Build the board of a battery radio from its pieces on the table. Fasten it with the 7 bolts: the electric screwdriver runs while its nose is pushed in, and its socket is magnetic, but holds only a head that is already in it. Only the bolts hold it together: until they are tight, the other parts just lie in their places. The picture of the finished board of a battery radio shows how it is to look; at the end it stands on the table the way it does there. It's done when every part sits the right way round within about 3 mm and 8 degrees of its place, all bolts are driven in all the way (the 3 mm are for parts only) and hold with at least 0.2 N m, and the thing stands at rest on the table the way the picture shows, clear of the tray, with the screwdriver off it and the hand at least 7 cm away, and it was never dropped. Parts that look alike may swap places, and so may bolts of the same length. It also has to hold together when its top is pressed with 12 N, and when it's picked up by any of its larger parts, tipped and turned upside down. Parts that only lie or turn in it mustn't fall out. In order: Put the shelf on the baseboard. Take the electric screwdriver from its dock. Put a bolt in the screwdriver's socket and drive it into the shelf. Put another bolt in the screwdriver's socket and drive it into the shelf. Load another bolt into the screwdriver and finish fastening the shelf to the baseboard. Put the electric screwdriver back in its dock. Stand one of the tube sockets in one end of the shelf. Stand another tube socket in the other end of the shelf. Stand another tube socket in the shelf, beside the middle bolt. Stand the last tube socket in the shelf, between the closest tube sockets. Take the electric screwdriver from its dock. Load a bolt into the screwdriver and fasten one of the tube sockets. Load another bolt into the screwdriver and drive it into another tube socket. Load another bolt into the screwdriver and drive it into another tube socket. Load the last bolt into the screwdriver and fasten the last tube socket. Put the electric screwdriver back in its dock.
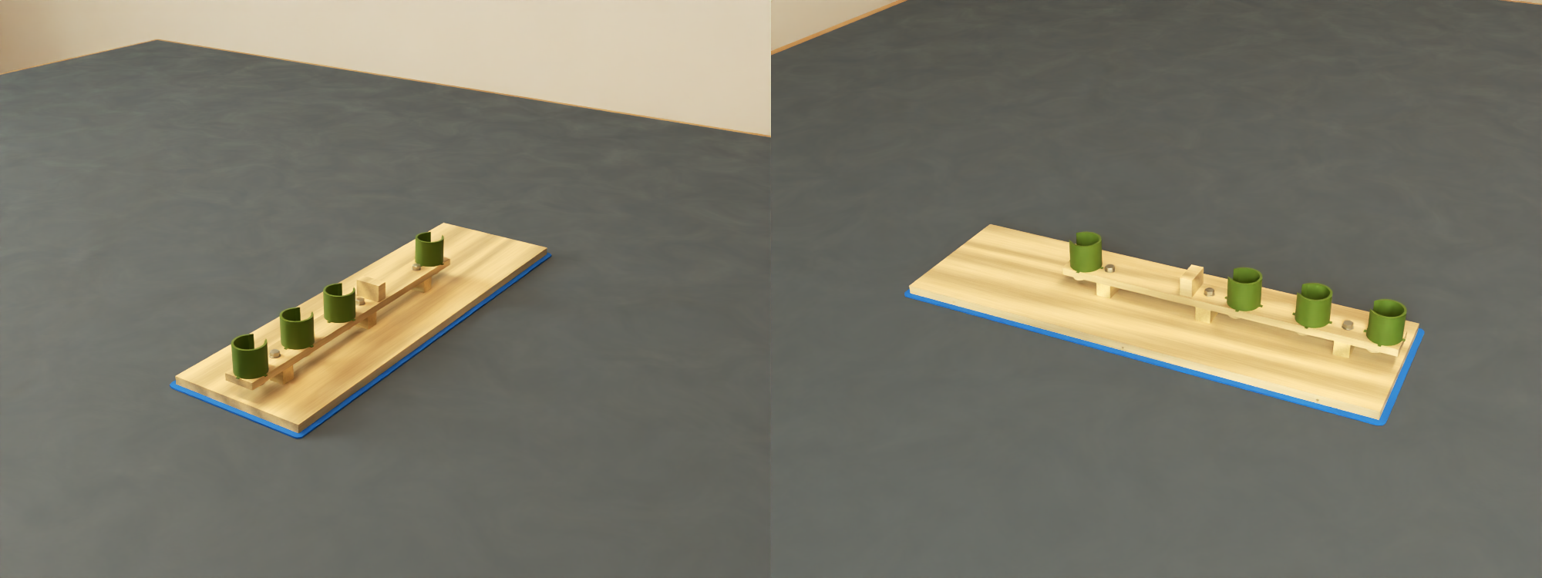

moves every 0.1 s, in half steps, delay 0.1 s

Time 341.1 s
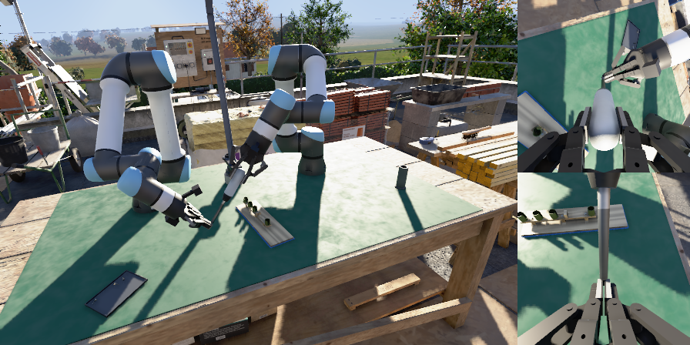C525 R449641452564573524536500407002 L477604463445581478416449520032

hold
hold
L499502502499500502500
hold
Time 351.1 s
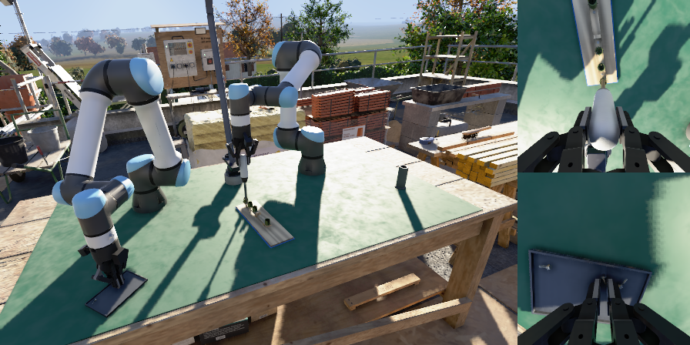C525 R384664415500600501527499596008 L478616523499600497406498465032

R500500500500500500492
hold
hold
hold
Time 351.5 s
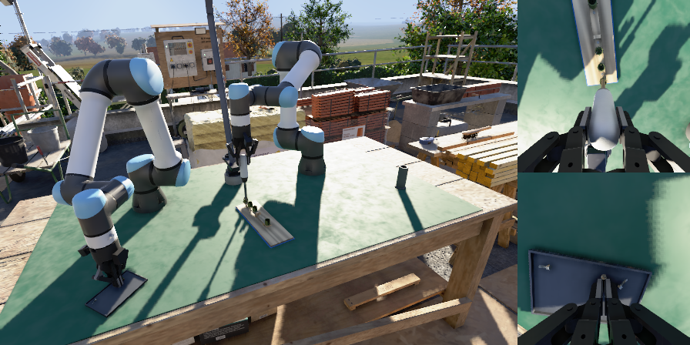C525 R384664415500600501527499596001 L478616523499600497406498465032

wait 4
R500498500
R500494500
R500486500
R498476499
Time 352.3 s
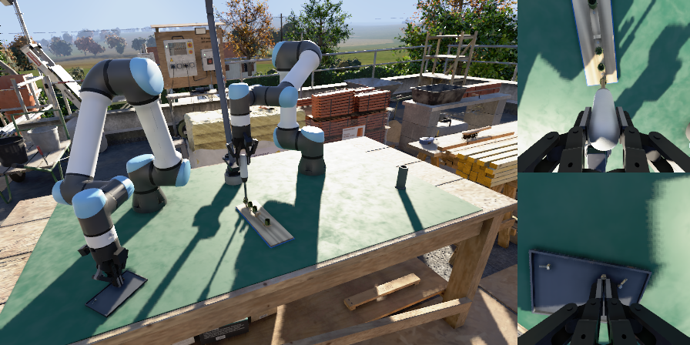C525 R384663415500600501527499596001 L478616523499600497406498465032

R498468499
R500464500
R500466500
R500476500
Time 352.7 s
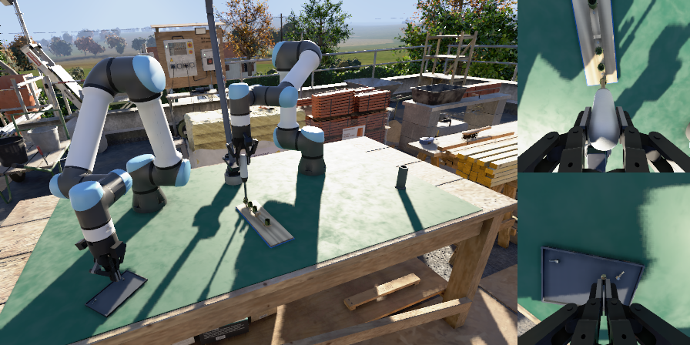C525 R384657415500600501527499596001 L478616523499600497406498465032

R501486498
hold
hold
R500500500
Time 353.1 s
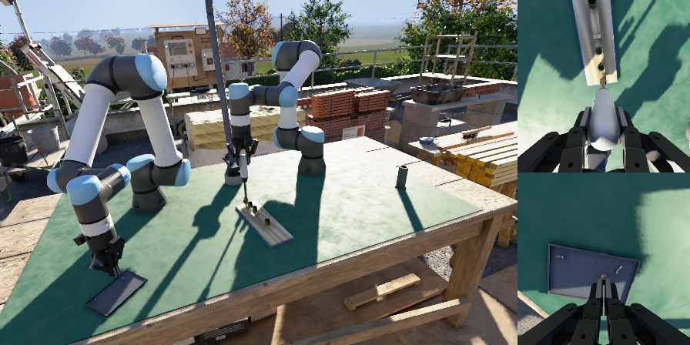C525 R384654414500600501527499596001 L478616523499600497406498465032

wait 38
R503500503500502500500 L500500500
R507500509498508499500 L500502500
R517500517497516497500 L502506501
R531498531496524492500 L502506501
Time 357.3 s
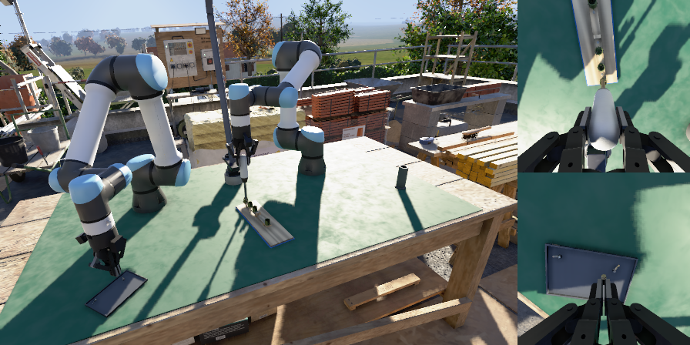C525 R385654416501600500533500594001 L478617523499600498406498465032

R545498545498536489500 L500506500
R558498556497546484500 L500510500
R567498566499554480500 L500512500
R570498571501556479500
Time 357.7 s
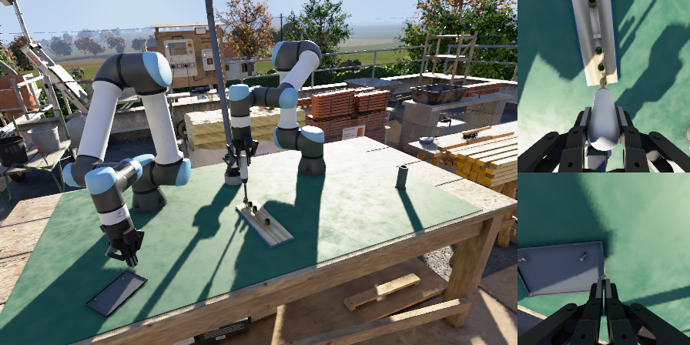C525 R395654426509600496557498582001 L478618523499600498406498465032

R573498574507556477500
R573498574509556476500
R573498574511556476500
R574498575514556475500 L500508500
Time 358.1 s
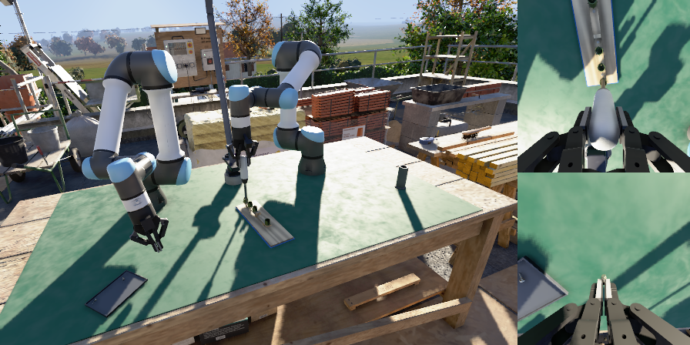C525 R411653442522597493585484550001 L478618523499600498406498465032

R574496575518554475500
R573496572522552474500 L500508500
R575496573524552475500
R575498573526552476500 L501510503
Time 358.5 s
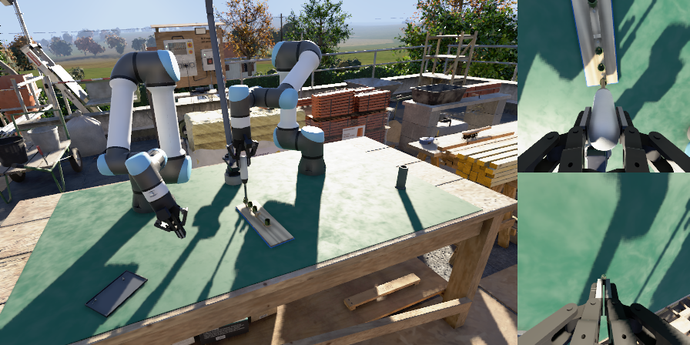C525 R429652460538592494593463504001 L478618523499600498406498465032

R574498575531550475500
R574496575534546477500 L500508500
R574496575536546477500
R573496574537544480500
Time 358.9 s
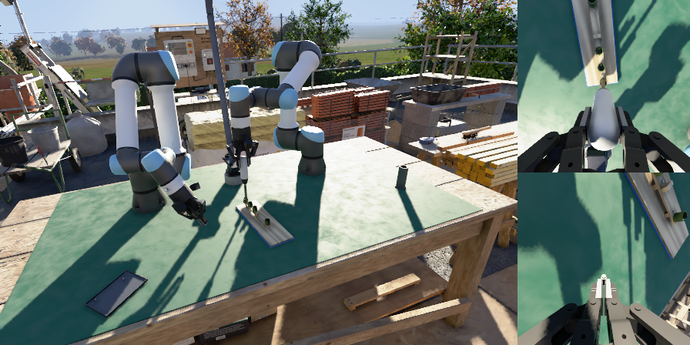C525 R443652474549587498582454466001 L478618523499600498406498465032

R573498574542544479500
R573498572546542481500 L500508500
R573498572547538483500
R571500572548536486500
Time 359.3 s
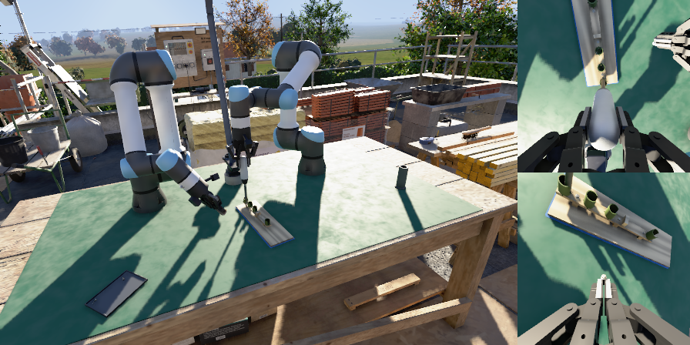C525 R459651490560580506559461429001 L478618523499600498406498465032

R567506566543532488500 L500510500
R560518557538526491500
R550528544531518492500
R537534531519510494500
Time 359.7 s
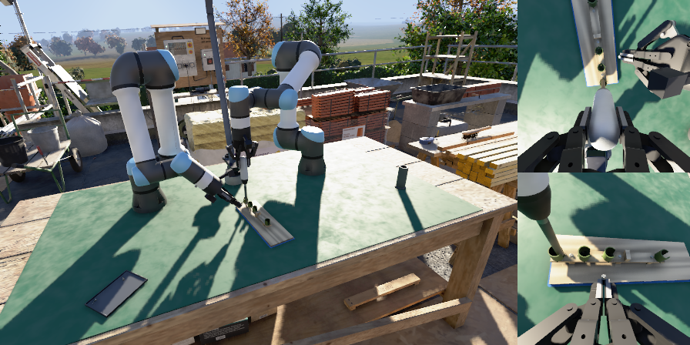C525 R472654503567573514538483409001 L478618523499600498406499465032

R525534518510504495500
R514530507
R506524500 L502508501
R503516499
